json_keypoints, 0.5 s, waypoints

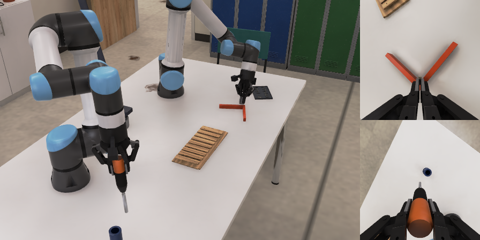R 435 -579 309, 5 -1 -100, -84 -54 -4, 33. L 479 421 53, 1 -43 -90, -85 47 -24, 2. Camera 1015 -1300 1013, -40 76 -52, 89 45 -2
{"right": {"points": [429.7, -578.4, 428.7, 457.8, -564.9, 309.8, 413.1, -593.7, 307.9]}, "left": {"points": [477.1, 472.3, 160.8, 469.4, 425.7, 49.9, 488.0, 415.5, 55.1]}}

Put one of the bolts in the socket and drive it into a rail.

{"right": {"points": [415.7, -444.2, 411.6, 445.6, -426.4, 295.5, 420.6, -450.0, 290.6]}, "left": {"points": [447.1, 376.8, 136.1, 436.3, 292.0, 51.2, 456.1, 290.3, 52.8]}}
